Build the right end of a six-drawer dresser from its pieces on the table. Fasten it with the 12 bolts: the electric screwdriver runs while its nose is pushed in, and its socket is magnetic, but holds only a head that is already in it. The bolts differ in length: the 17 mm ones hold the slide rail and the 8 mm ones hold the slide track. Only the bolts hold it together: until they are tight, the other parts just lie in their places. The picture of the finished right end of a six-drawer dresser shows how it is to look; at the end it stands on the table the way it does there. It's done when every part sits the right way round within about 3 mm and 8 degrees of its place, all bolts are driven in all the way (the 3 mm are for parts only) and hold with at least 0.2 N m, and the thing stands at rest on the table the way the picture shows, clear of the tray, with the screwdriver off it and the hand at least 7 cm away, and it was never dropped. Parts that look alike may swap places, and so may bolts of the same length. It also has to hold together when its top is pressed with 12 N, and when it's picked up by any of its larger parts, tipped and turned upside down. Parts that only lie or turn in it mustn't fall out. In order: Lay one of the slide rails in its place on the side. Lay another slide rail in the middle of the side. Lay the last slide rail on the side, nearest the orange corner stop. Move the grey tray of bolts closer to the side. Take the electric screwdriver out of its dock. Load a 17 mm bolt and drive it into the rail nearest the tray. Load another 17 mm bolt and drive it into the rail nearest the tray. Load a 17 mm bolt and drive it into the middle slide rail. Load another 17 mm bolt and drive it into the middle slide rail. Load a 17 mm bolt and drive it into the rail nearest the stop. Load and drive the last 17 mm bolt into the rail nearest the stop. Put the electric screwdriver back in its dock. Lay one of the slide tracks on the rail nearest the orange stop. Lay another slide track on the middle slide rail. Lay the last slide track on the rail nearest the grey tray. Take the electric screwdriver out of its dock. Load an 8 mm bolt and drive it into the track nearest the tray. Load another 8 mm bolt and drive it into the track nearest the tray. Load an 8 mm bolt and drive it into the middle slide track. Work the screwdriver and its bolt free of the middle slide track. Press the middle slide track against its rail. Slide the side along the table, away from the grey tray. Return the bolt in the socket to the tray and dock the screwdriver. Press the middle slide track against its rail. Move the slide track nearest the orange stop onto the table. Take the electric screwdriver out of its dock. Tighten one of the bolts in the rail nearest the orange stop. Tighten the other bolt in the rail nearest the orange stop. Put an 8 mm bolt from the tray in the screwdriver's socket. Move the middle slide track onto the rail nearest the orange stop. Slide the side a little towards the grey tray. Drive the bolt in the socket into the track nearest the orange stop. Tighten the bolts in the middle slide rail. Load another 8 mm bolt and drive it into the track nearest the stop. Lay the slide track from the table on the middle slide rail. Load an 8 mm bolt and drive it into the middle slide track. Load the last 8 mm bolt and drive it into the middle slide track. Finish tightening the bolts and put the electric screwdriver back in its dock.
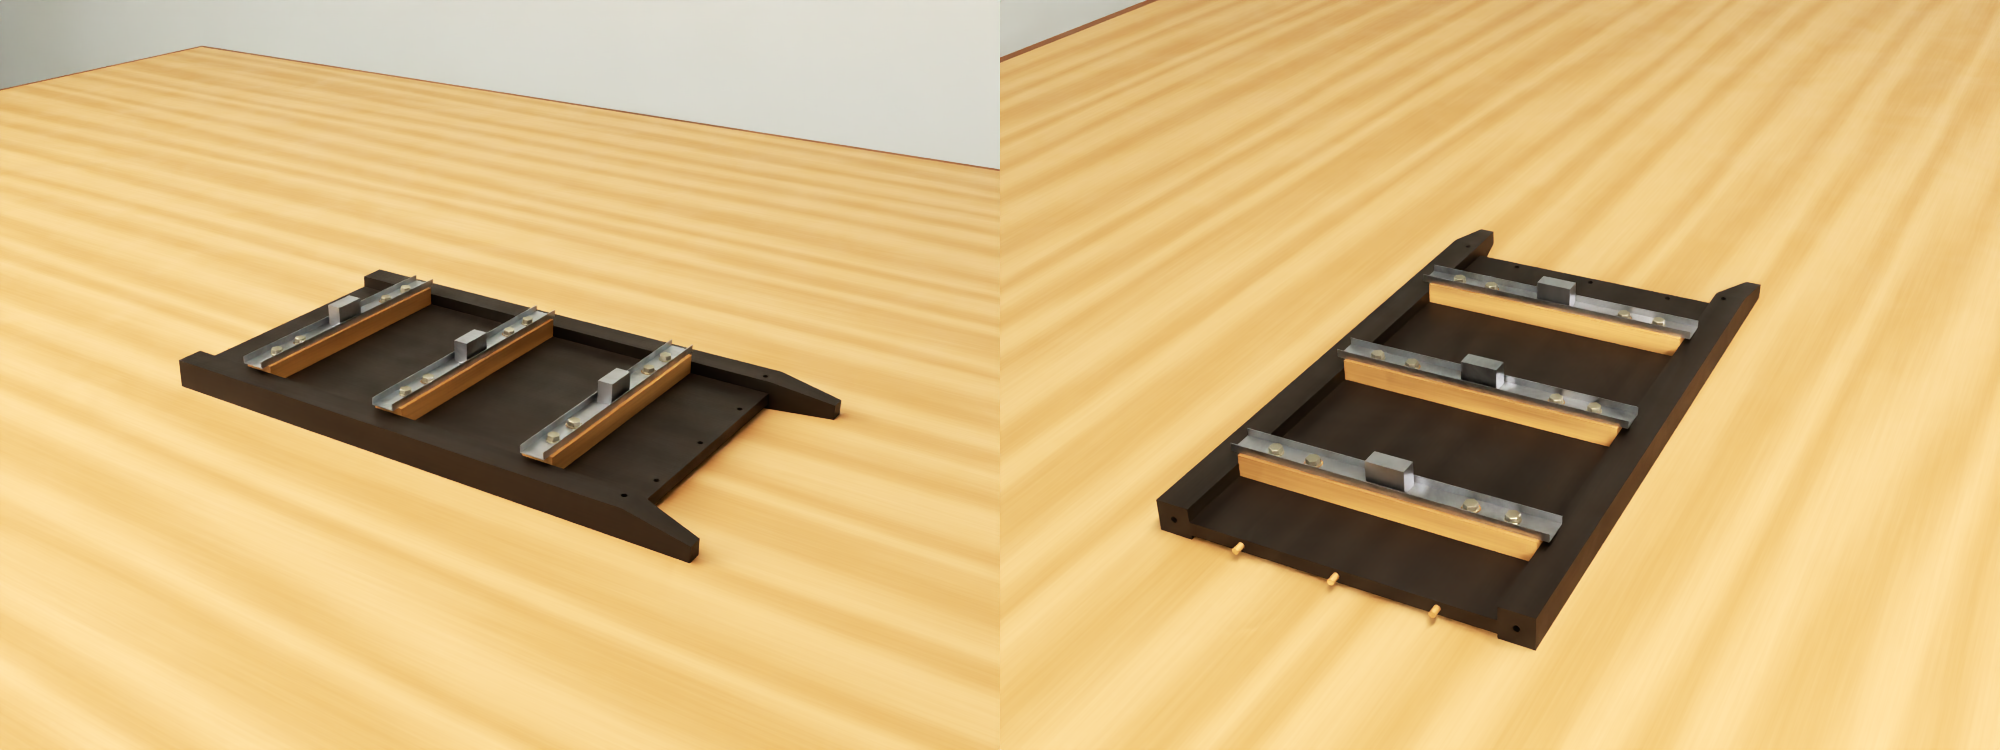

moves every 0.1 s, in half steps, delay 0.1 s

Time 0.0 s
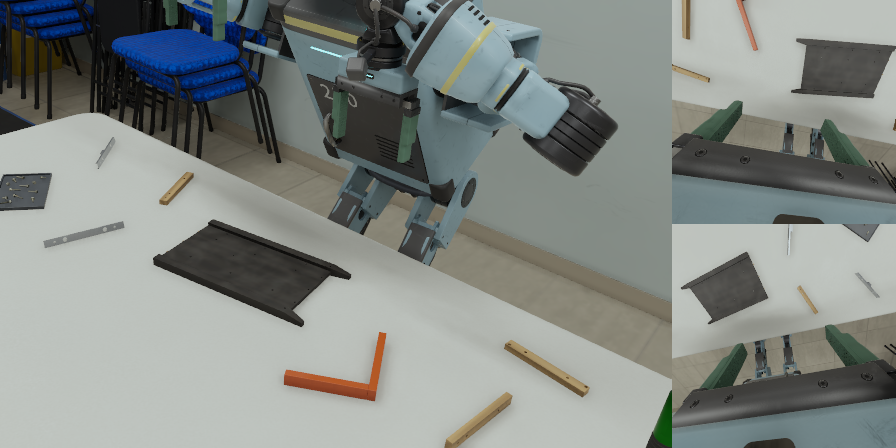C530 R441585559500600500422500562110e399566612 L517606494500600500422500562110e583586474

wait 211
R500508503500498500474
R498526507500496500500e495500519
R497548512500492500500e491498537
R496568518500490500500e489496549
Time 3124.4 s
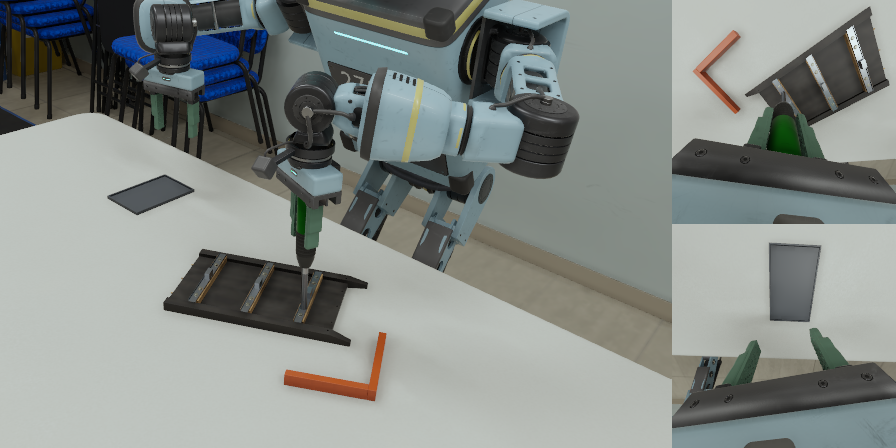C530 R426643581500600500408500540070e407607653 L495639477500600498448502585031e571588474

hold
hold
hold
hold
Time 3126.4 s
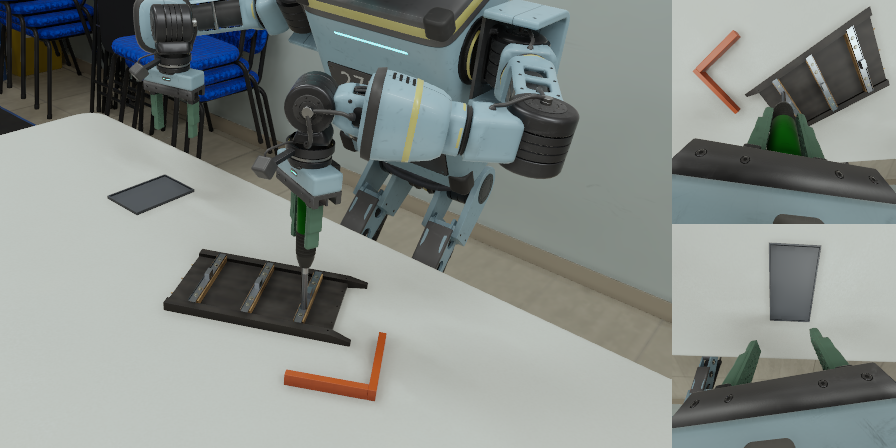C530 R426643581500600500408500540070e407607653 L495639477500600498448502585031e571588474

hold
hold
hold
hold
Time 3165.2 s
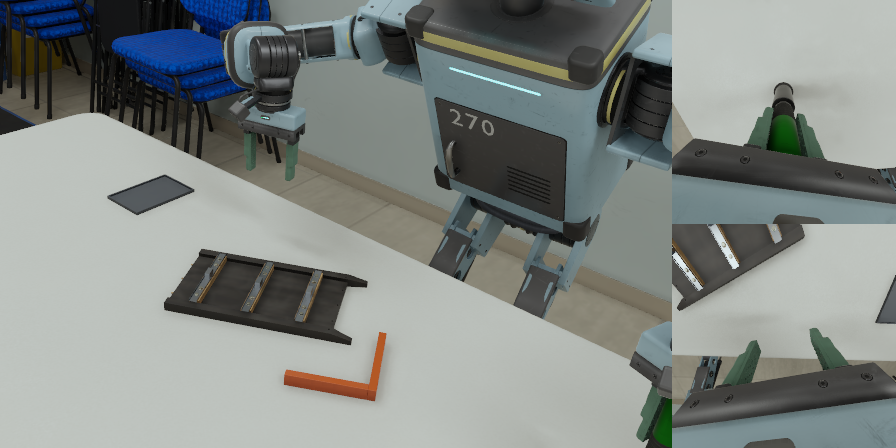C530 R477643541500600500408500540070e458608613 L596642385499600499448500585031e656590435

hold
hold
hold
hold
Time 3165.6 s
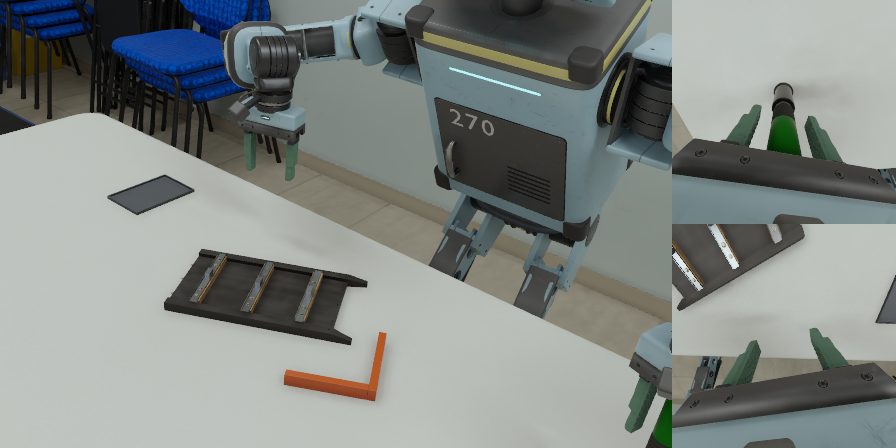C530 R477643541501600500408500540070e458608613 L596642385499600499448500585062e656590435

hold
L500498500
L501480502
L501456502
L498430501e497470500
L496410501
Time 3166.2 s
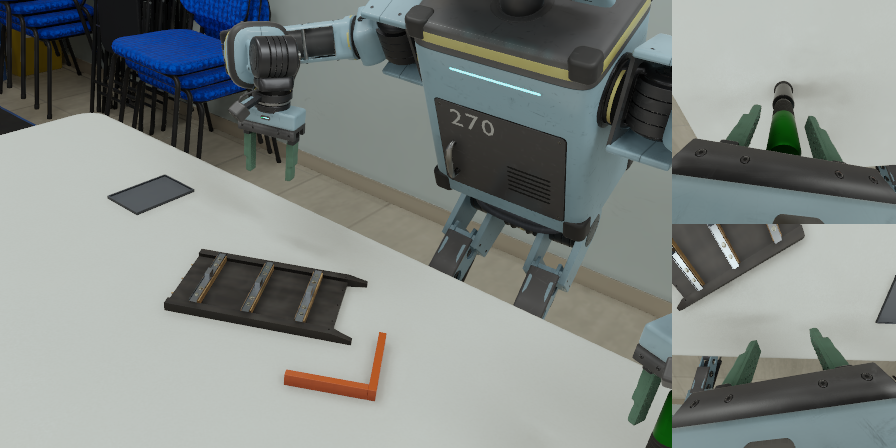C530 R477643541501600500408500540070e458608613 L596638386499600499448500585062e656588435

L495400504
L494404512
L492436545
L489474580
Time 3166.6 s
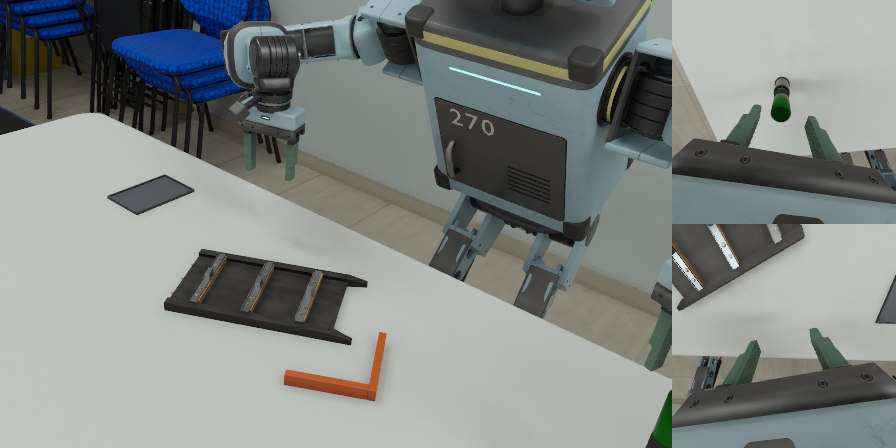C530 R477643541500600500408500540070e458608613 L595618387499600499448500585062e654581434

L487494597e537498512
L486496595
L488498578
L492506555
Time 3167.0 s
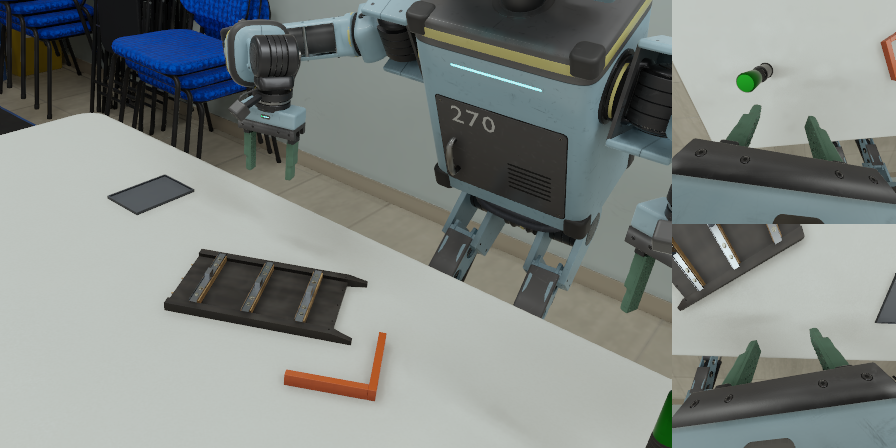C530 R477643541500600500408500540070e458606613 L592613405499600498448501585062e660580436

L497502528
L499502508
hold
hold
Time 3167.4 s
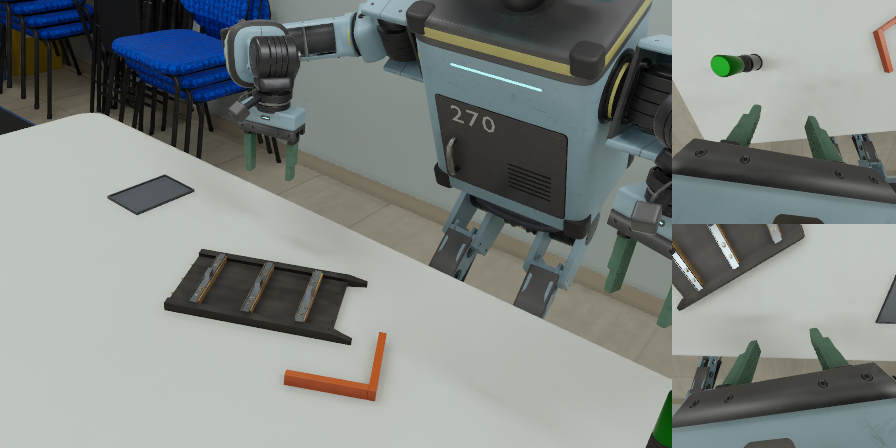C530 R477643541501600500408500540070e458607613 L591614412499600499448501585062e662580437

hold
hold
hold
hold
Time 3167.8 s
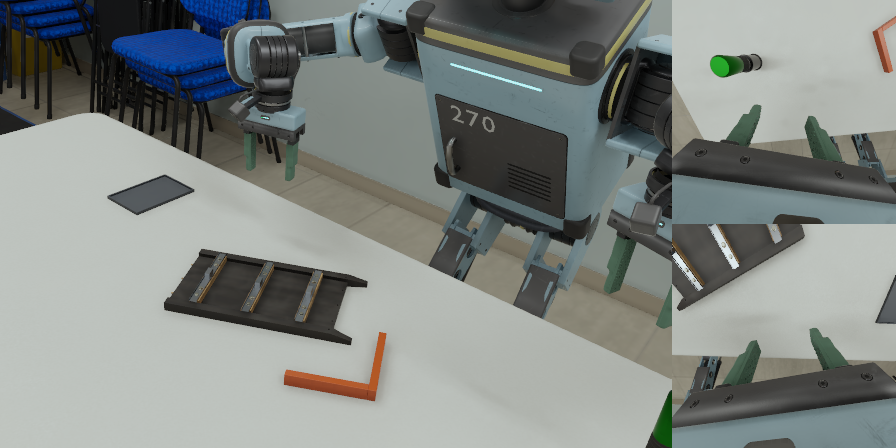C530 R477643541500600500408500540070e458607613 L591614412499600499448500585062e662580437

hold
hold
hold
hold
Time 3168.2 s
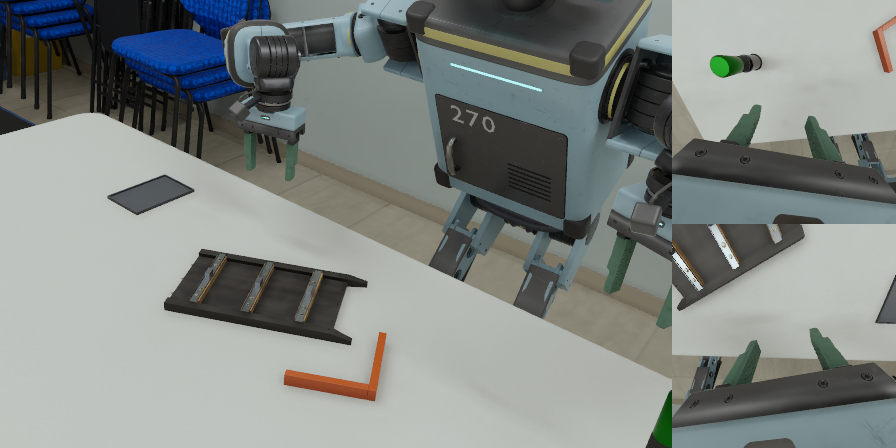C530 R477643541500600500408500540070e458607613 L591614412499600499448500585062e662580437

done
